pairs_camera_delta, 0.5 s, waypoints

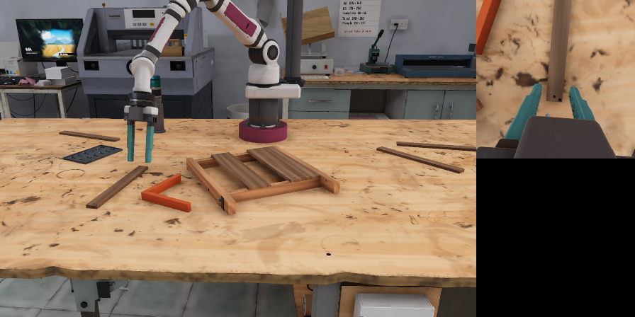R -267 -2 1070, -6 100 6, -97 -7 22, 40. Camera 384, -1 -94 -33

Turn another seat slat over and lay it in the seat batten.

position x=+0 y=+22 z=+7
